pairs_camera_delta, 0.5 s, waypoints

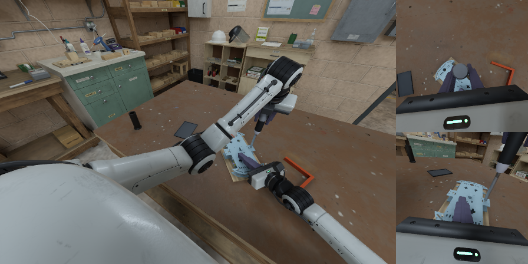R 203 113 618, -35 -34 87, 93 -26 28, 0. L 271 -52 560, 23 36 90, 87 33 -36, 34. Base. Head 33 43. Camera 558, 0 -73 -68

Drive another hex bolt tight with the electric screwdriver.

R: position x=+1 y=+4 z=+3 rotation rx=-1.6 ry=+0.1 rz=+0.3 grip=+1 | L: position x=-1 y=+1 z=-1 rotation rx=+0.0 ry=-0.1 rz=-0.3 grip=-10 | base forward=+0 left=+0 turn_left=+0.0
